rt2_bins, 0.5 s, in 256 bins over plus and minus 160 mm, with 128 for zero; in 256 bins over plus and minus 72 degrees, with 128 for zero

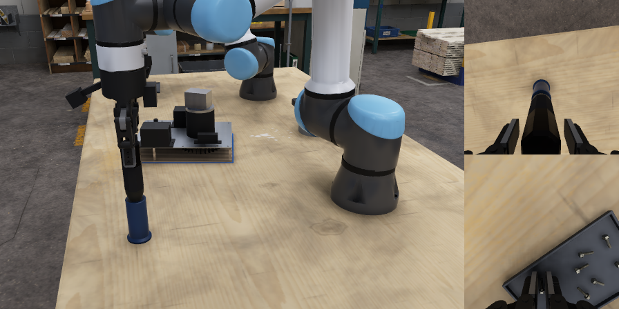R 509 -596 28, -2 0 -100, -66 -75 1, 8. L 569 453 192, 1 0 -100, -12 -99 0, 52. Camera 562 1199 510, -22 -88 -41, -97 24 0

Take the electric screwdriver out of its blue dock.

0 128 128 128 128 128 128 229 128 128 123 128 128 128 99
